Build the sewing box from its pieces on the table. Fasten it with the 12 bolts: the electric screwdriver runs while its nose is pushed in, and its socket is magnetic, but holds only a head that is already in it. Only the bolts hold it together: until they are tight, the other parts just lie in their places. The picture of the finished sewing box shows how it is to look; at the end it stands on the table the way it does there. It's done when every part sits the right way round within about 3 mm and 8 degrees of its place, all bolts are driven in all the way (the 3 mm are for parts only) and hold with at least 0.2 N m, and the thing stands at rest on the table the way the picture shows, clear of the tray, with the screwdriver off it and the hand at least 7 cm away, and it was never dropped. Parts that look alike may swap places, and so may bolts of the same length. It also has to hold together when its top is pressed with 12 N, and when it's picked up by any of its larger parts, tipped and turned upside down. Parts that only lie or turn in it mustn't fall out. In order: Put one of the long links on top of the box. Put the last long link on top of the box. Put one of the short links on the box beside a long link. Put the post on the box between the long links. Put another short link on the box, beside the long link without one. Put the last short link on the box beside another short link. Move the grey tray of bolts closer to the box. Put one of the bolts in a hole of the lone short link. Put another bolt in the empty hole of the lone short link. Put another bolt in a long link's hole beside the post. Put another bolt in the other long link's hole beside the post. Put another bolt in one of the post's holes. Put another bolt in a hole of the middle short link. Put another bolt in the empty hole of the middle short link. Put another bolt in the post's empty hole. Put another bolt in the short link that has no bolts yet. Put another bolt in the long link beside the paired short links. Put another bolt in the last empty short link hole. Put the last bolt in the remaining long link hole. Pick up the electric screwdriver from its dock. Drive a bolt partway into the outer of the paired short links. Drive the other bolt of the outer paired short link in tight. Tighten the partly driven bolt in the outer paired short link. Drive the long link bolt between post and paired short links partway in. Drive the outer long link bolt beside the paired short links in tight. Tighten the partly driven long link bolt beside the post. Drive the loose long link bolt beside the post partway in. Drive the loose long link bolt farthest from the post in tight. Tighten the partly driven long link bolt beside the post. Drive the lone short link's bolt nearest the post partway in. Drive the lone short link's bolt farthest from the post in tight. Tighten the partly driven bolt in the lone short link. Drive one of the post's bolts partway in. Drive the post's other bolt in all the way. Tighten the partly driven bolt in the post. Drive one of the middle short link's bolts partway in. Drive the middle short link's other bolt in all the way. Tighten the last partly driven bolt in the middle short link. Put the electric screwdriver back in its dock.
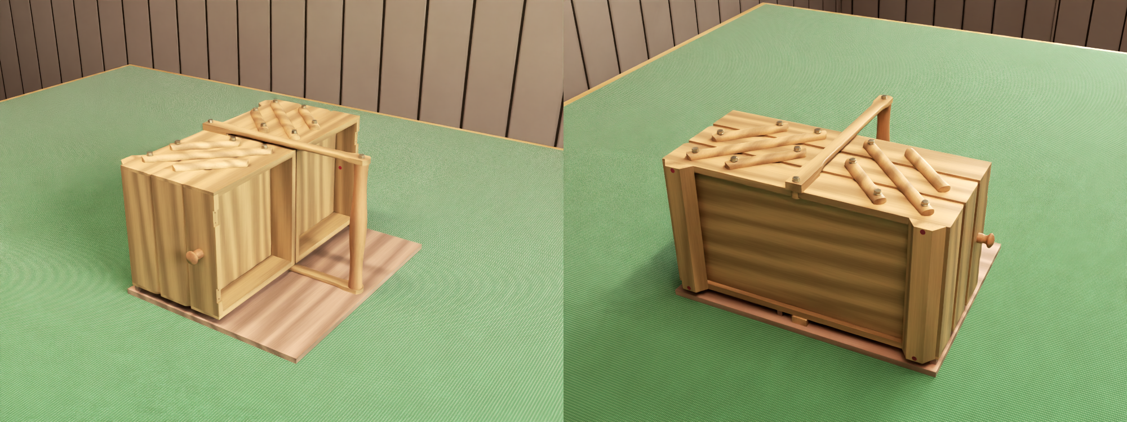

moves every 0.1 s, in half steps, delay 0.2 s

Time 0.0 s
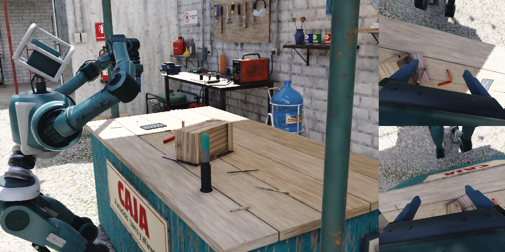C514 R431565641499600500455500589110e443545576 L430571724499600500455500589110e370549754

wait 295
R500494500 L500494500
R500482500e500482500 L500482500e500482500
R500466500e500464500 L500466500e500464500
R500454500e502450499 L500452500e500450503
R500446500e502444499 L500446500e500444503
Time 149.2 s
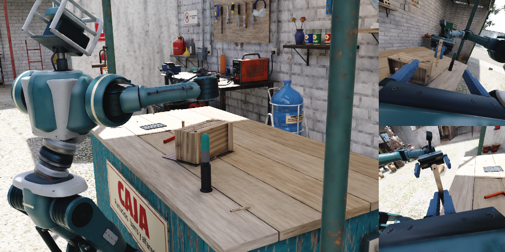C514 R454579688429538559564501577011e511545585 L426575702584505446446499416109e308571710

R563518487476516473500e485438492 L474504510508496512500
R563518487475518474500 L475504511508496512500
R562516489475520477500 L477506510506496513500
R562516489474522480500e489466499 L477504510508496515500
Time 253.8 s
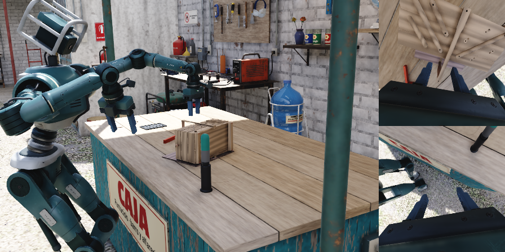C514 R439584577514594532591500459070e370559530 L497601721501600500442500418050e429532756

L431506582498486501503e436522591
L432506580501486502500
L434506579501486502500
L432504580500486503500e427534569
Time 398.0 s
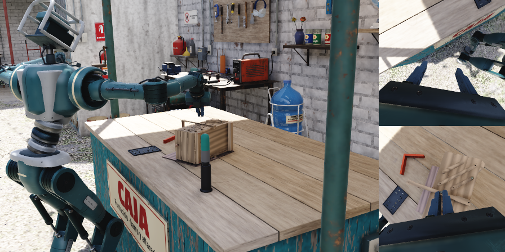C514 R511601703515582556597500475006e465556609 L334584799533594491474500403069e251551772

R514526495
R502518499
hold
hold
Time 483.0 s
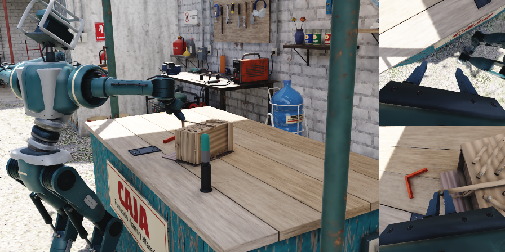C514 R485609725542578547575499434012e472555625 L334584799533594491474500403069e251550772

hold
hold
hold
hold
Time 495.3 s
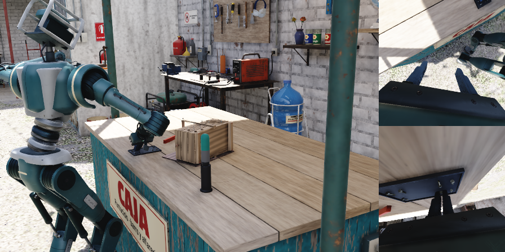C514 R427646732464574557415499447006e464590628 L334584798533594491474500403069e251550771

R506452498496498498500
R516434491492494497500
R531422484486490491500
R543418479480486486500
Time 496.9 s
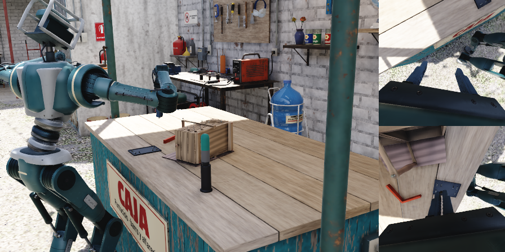C514 R462602716494600503442499419006e474569640 L334584799533594491474500403069e251550772

R564498473482482470500
R569498472484482469500
R569498472485480471500
R567494473487480469500
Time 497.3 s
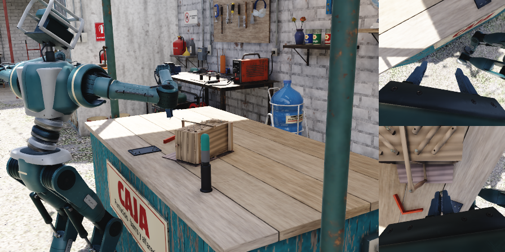C514 R475602710515598491453499412006e475565640 L334584799533594491474500403069e251549771

R566492475488480468500
R565492478488482468500
R564492479488482468500
R563492477491482468500
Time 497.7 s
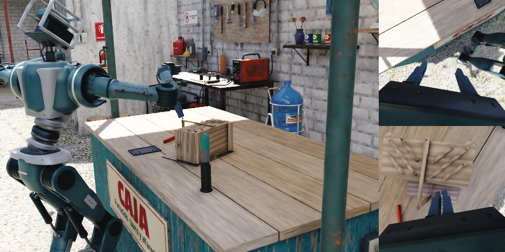C514 R489601704538591485466499406006e474563636 L334584798533594491474500403069e251549771

R557502480492482470500
R551514482495484473500
R533524490497488481500
R514524495
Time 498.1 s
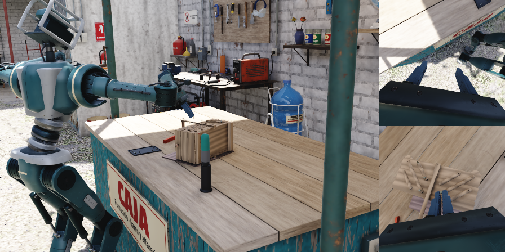C514 R501601700558580486478499402006e473562631 L334584798533594491474500403069e251549771

R502518499
hold
hold
hold
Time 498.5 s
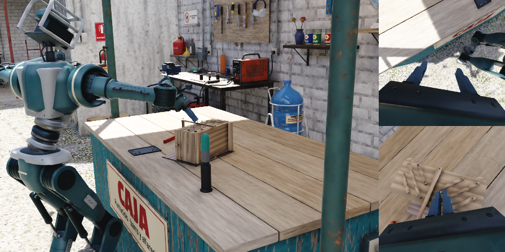C514 R503605699561578487480499402006e473563629 L334584799533594491474500403069e251549771

R500500500
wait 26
R504502499
R507502499
R510504496
R510504496
R510506496
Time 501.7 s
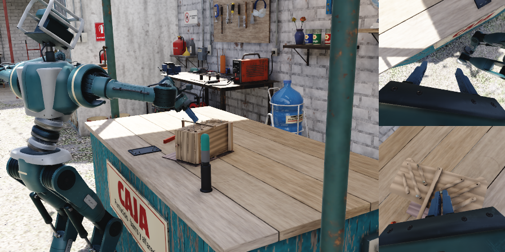C514 R504605699561578487480499402006e473563629 L334584799533594491474500403069e251549771

R511506498
R510506499
R507504499
R504506499499500498500
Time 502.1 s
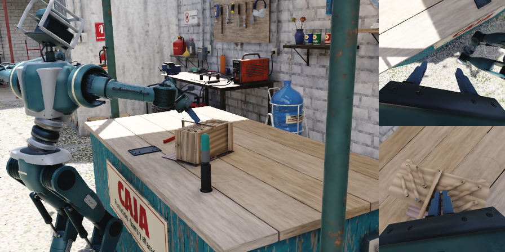C514 R506606698561578487480499402006e472563628 L334584799533594491474500403069e251549771

R503506500
R501508502
R502506499
R502506499
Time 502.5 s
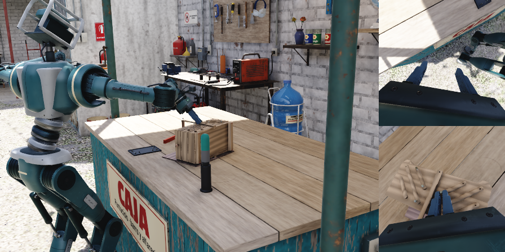C514 R507608698562578487480499402006e472563628 L334584799533594491474500403069e251549771

R500506500
R500508500
R500508500
hold
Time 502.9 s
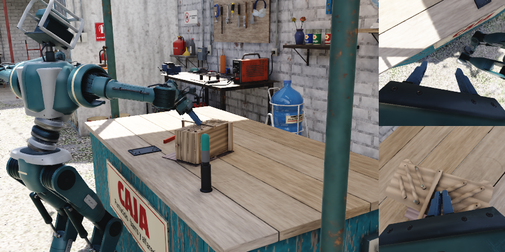C514 R507609698562578487480499402006e472564628 L334584799533594491474500403069e251549771

hold
hold
hold
hold
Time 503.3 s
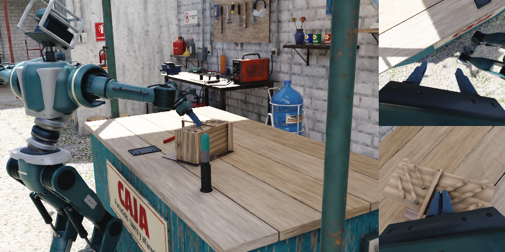C514 R507610698562578487480499402006e472564628 L334584799533594491474500403069e251549771

hold
hold
hold
hold
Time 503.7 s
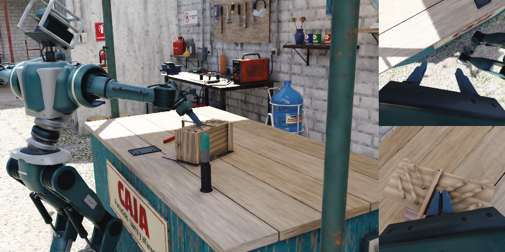C514 R507610698562578487480499402006e472564628 L334584799533594491474500403069e251549771

hold
hold
hold
hold
R500500500500500500514
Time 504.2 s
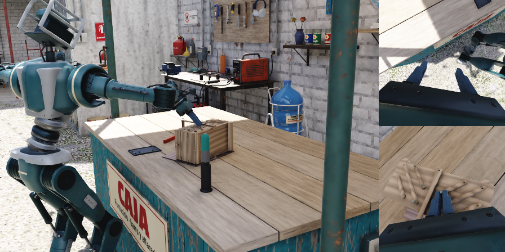C514 R507610698562578487480499402006e472564628 L334584799533594491474500403069e251549771

R500500500500500500506
hold
hold
hold
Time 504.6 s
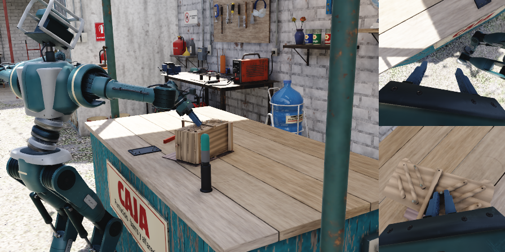C514 R507610698562578487480499402012e472564628 L334584799533594491474500403069e251549771

hold
hold
hold
hold
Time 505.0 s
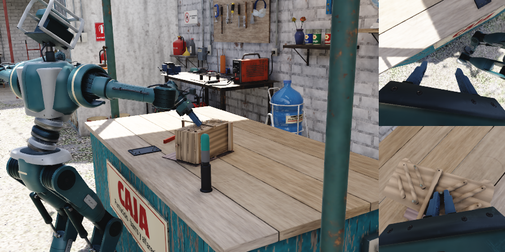C514 R507610698562578487480499402012e472564628 L334584799533594491474500403069e251549771

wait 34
R496492501
R491482502500500503500
R478470508502502511500
R463464516506504522500
R453468522508506530500
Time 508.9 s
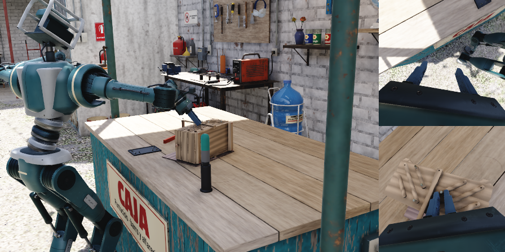C514 R506607698560579487480499402012e473563629 L334584798533594491474500403069e251549771

R450478525507508536500e507490523
R449482523507508539500
R449482523509508537500
R447484525510510536500
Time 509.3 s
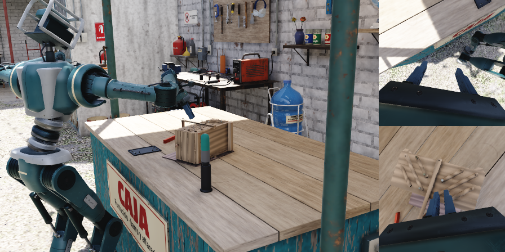C514 R496601703541591489476499403012e474561633 L335584799533594491474500403069e251549771

R449486526510512536500
R448492529510512536500
R444496530510516533500
R440498531512520532500
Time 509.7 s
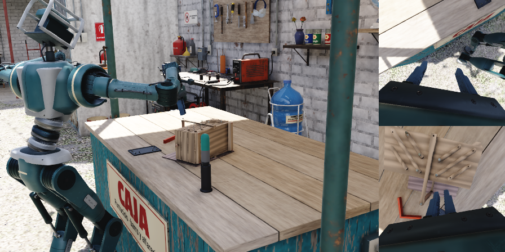C514 R485597709515599494469499405012e475562637 L334584798533594491474500403069e251549771

R440498531513522531500
R440498531514524528500
R443500532513528524500
R441508533513530521500
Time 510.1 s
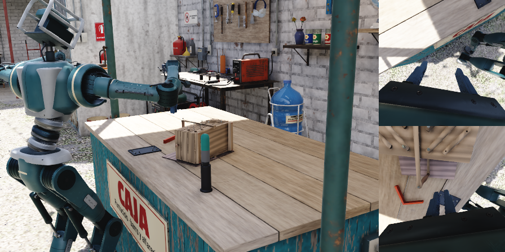C514 R473596715492600503456499410012e475564640 L334584799533594491474500403069e251549771

R443522532513532518500
R447548530512532516500
R454574529509532511500
R456592528508534509500
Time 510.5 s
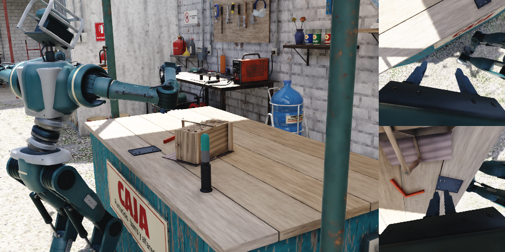C514 R461599722480597515437499422012e474567639 L334584799533594491474500403069e251549771

R457598527508534506500
R461598526507532505500e493530498
R461598526507532505500
R466590522507528505500
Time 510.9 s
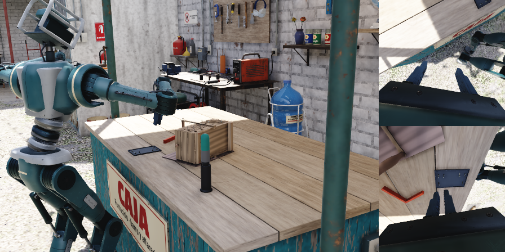C514 R453618728480595525420499440012e472574638 L334584798533594491474500403069e251550771

R472584517505522503500
R485564510503512500500
R494546502503506500500
R502524499
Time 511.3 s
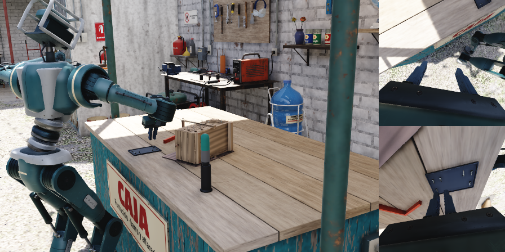C514 R447637732482593532411498455012e470581640 L334584798533594491475500403069e251550771

R502510499
hold
hold
hold
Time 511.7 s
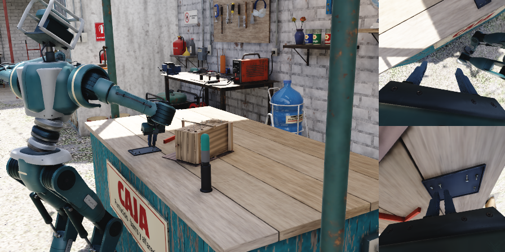C514 R446641732483593533410499457012e470583639 L334584798533594491474500403069e251550771

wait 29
R500500500503500500500
R502504499508500503500
R502508499516500510500
R502510499526500515500
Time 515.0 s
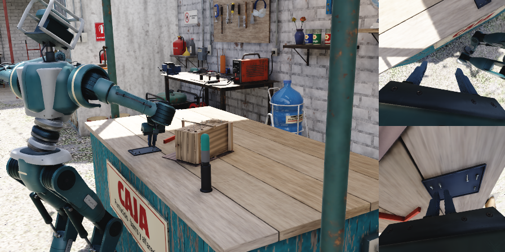C514 R446642732482592535410499456012e470582638 L334584799533594491474500403069e251550771

R502510499532500515500
R500510497533500516500
R502510499527500513500
R504510499521500508500
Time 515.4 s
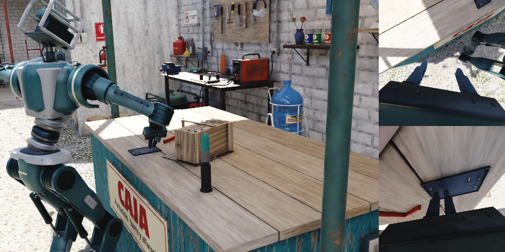C514 R447643732473580553410498456012e468581629 L334584798533594491474500403069e251550771

R502510499
R502512499504500502500
R500510500
R500506500
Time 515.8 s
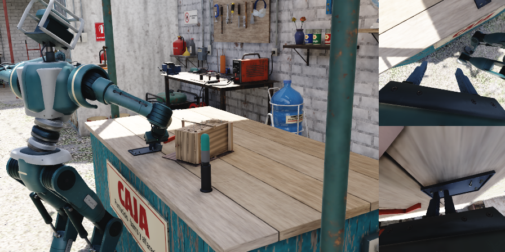C514 R447646731470574560410499456012e467581626 L334584798533594491474500403069e251550771

R499502498
R499502498500500500488
hold
hold
hold
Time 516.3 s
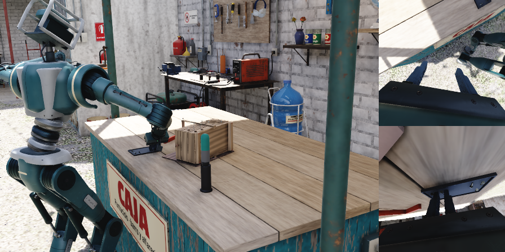C514 R447646731470573561410500456007e467581626 L334584798533594491474500403069e251550771

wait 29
R500500500
R500492500
R501478502
R504452502499500498500
R504428499497498500500
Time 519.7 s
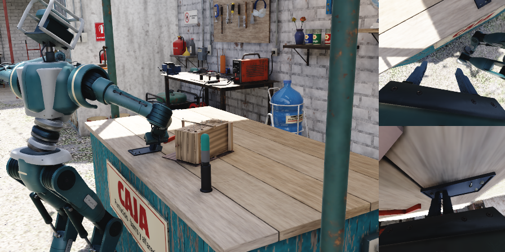C514 R447644731470573561410499456006e467580625 L334584799533594491474500403069e251550771

R507410496496496498500
R510402494493494498500
R515398492492492497500
R516398491492492497500
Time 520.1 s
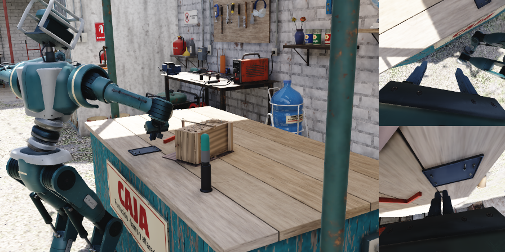C514 R449627730470576558411499454006e469573623 L334584798533594491474500403069e251550772

R518400487490490495500
R520406483488488492500
R526430475482482489500
R531458465477478486500
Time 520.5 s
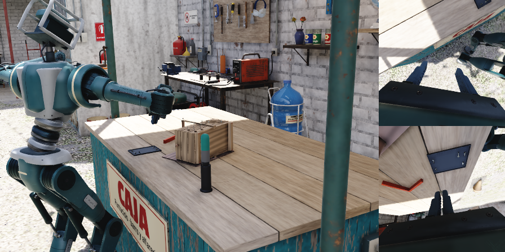C514 R453606728469581550415499448006e470567624 L334584798533594491474500403069e251550772

R534482460474476483500
R534498457476476481500
R536506456477476480500
R538506456479476479500
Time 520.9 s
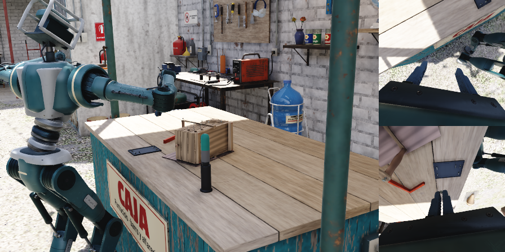C514 R459600720472591530424499435006e472565627 L334584799533594491474500403069e251550772

R540502460479476479500
R541500462479476476500
R542500463480476475500
R544500465482476476500
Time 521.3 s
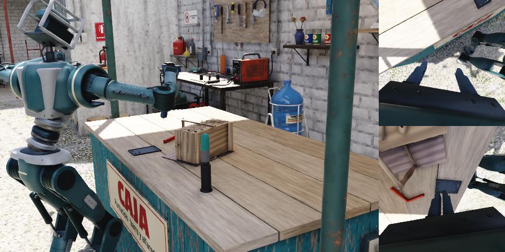C514 R466601711483598512437499423006e473565629 L334584799533594491474500403069e251550771

R545500463483476475500
R546500465485476473500
R546500465486476472500
R546498465486476472500
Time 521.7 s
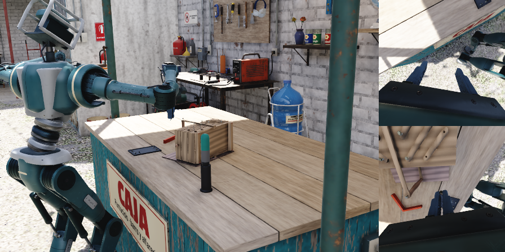C514 R475601704500600499451499413006e473563629 L334584799533594491474500403069e251550772

R545498466486476472500
R543500468489476472500
R546500468491478471500
R546498468492478470500
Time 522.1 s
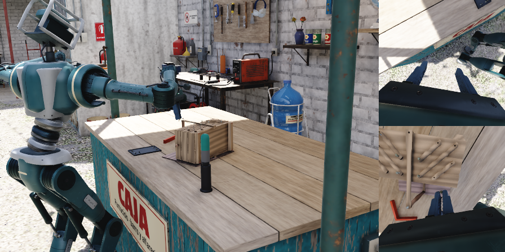C514 R484601696521597491467499406006e472562625 L334584799533594491474500403069e251550771

R545496469492476470500
R546498471495476470500
R546496471496476471500
R546494471498476470500
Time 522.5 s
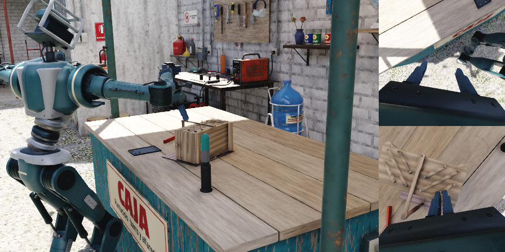C514 R494601690543590492483499401006e469558617 L334584799533594491474500403069e251550771

R540500473499478472500
R534508478499480474500
R519520486500488484500
R506526495
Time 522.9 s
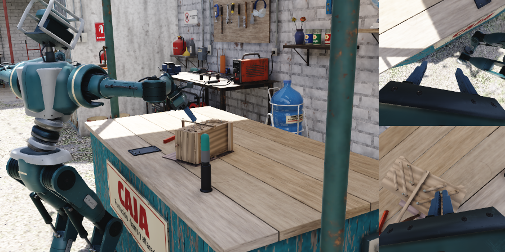C514 R502602684561579499499499400006e464553608 L334584798533594491474500403069e251550771

R500518500
hold
hold
hold
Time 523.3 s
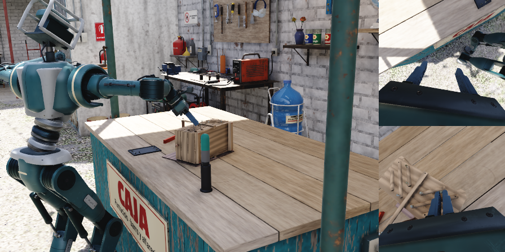C514 R503605683563578500501499400006e463552607 L334584799533594491474500403069e251550772

R500500500
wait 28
R504502499
R509504498
R511504498
R513504499
R511504501
